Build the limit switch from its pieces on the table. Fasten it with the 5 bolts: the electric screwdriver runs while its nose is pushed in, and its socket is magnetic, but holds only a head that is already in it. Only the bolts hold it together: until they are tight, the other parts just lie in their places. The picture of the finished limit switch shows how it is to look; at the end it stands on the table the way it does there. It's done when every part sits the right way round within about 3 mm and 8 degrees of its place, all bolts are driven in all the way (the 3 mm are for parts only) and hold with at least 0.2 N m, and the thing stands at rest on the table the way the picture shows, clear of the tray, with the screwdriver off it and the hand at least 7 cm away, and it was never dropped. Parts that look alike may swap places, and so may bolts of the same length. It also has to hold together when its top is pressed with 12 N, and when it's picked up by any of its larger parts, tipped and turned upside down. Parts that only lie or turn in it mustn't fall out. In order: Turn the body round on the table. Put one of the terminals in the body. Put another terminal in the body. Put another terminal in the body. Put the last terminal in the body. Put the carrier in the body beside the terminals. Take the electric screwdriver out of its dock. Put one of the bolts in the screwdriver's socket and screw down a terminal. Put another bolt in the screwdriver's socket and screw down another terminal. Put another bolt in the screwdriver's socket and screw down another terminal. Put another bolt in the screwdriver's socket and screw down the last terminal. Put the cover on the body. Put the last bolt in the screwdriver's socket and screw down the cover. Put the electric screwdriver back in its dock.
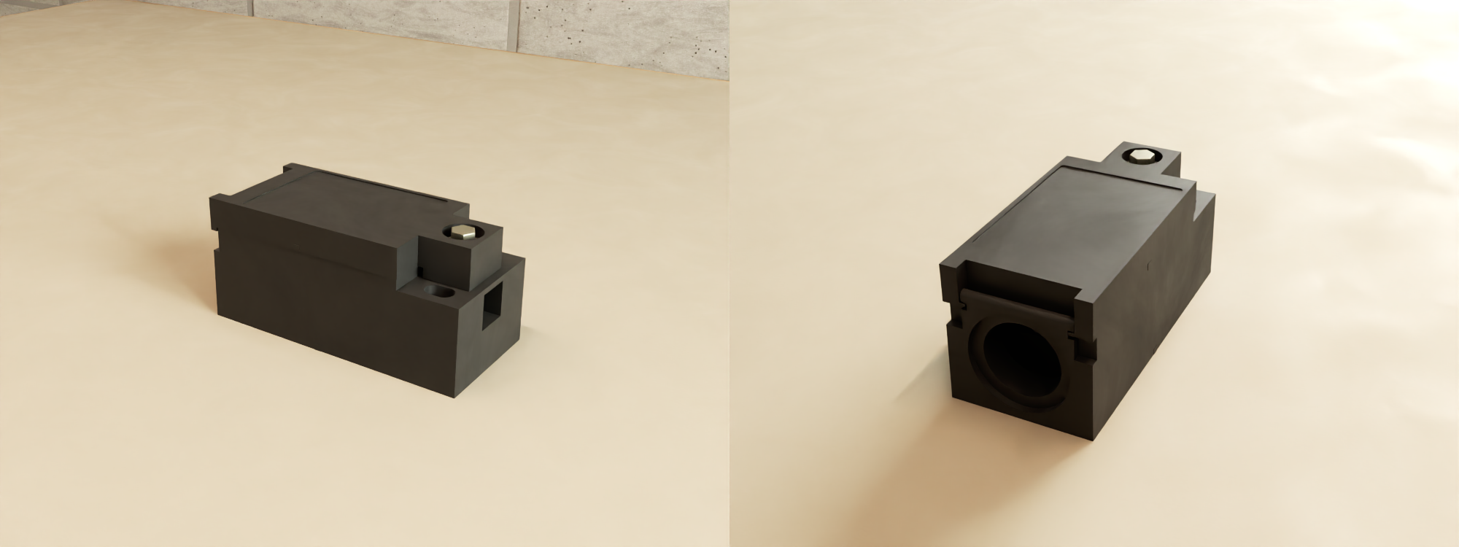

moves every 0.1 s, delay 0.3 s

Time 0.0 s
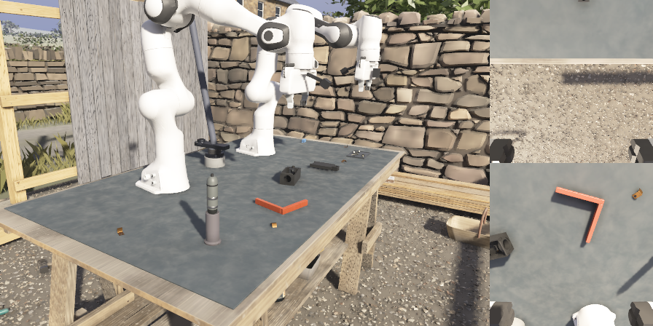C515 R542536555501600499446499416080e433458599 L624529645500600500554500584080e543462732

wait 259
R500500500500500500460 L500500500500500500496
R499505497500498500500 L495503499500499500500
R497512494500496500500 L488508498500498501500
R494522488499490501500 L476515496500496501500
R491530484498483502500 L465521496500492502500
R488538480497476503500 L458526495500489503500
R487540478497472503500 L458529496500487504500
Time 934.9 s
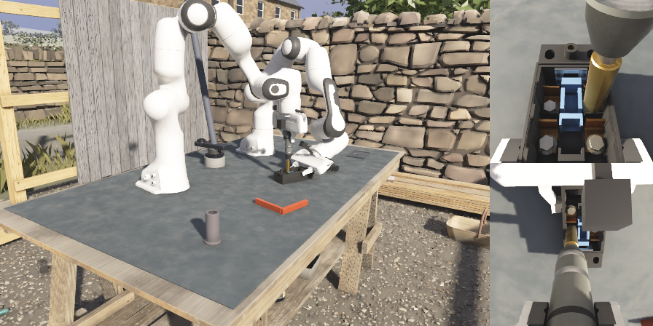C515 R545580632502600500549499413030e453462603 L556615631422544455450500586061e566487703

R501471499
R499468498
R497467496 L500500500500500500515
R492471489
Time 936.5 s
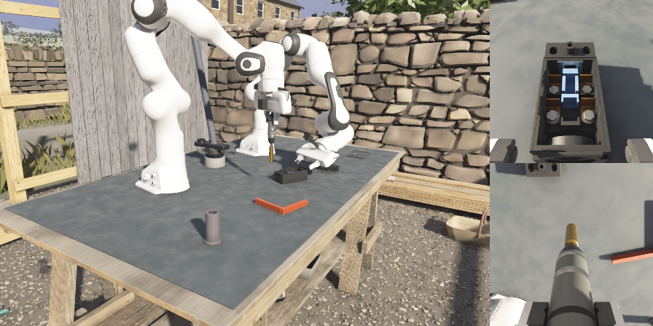C515 R522556596503600500550499413030e411460609 L565606637423546455451502587076e564481710

R497498495 L521496526496515471500
R500499499 L520499526498517469495
L520500527499519469500
L520502528501521470500
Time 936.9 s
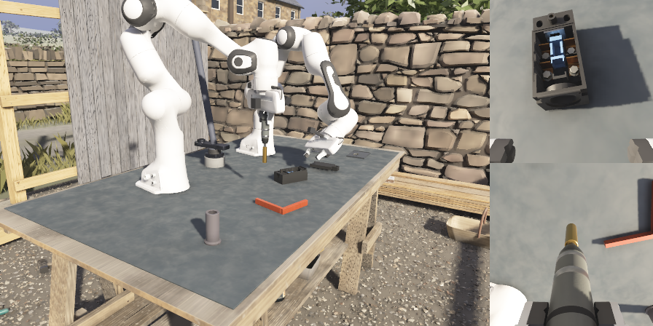C515 R518555590502600500549499413030e407461609 L574602647433564462464518592079e559474716

L519504529503522471500
L518506528504522472500
L518508527506523473500
L516511525507523475500
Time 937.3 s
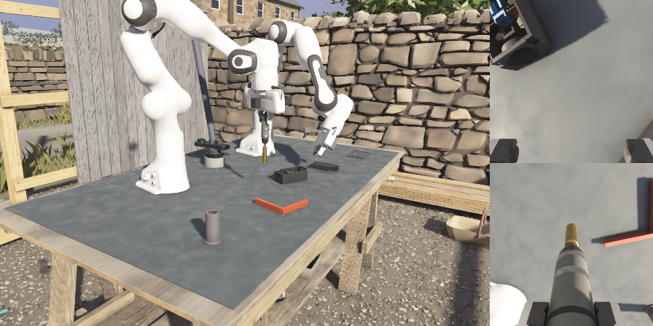C515 R518555589502600499549498413030e408461610 L583602660460589478506526596074e549467723

L516514524508521478500
L512514519507517483500
L508512513505511488500
L504508507502506493500
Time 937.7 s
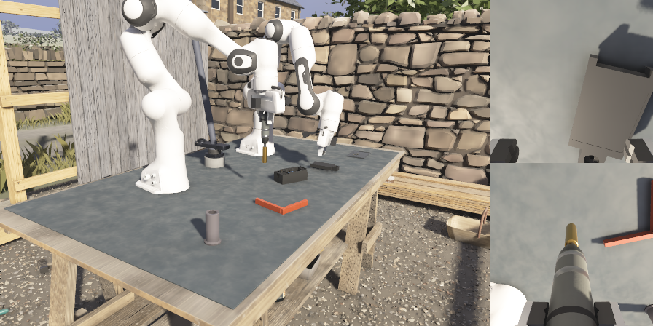C515 R518555589502600499549498413030e408461610 L590605669486599493539512591074e546466724

hold
hold
L500500500500500500500
L500500500
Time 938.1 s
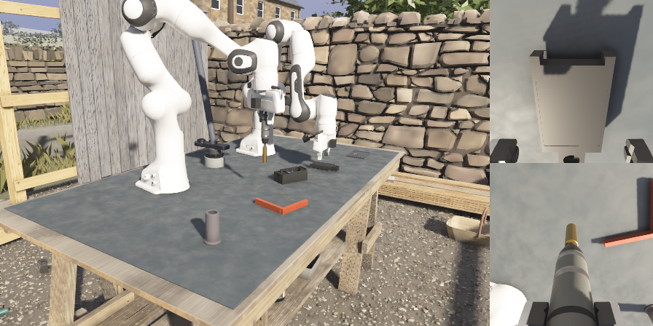C515 R518555589502600499549498413030e408461610 L593610674500600500553500585074e547467721

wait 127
L500502500
L500506500
L500511500
L500515499
L500516500
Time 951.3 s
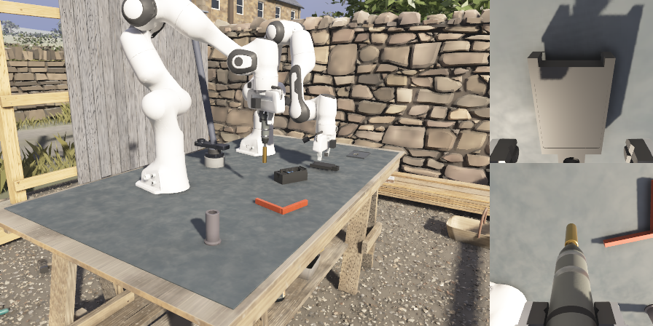C515 R518555589502600499549498413030e408461610 L593610674500600500553500585074e547467721

L501514500
L501510500500500500500
L500507499
L500504500
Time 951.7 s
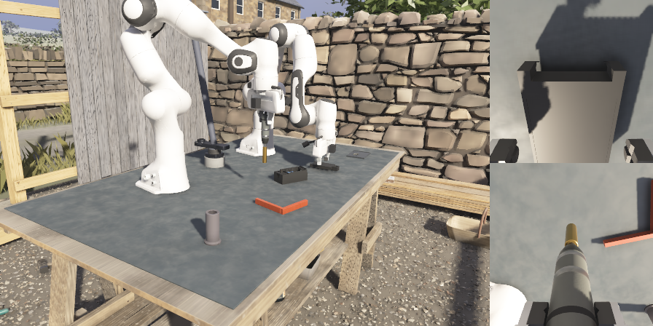C515 R518555589502600499549498413030e407461610 L593616674500600500553500585074e551470716

L500503501
L500502500
hold
hold
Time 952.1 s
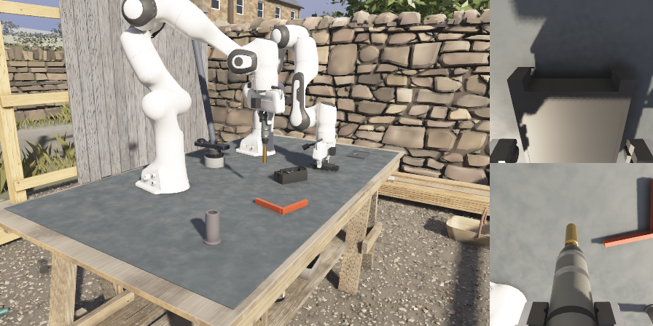C515 R518555589502600499549498413030e408461610 L593619674500600500553500585074e553472714

L500500500500500500494
hold
L500500500500500500494
hold
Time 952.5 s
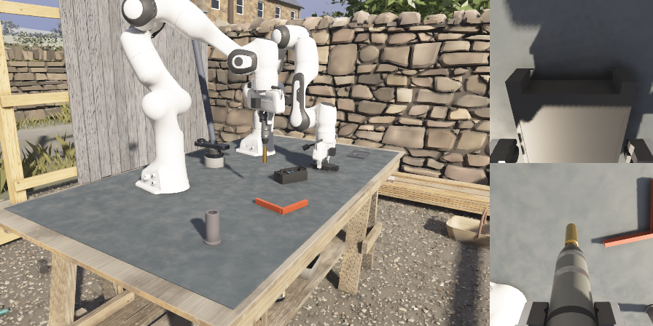C515 R518555589502600499549498413030e408461610 L593619674500600500553500585074e553473714

L500500500500500500494
hold
hold
hold
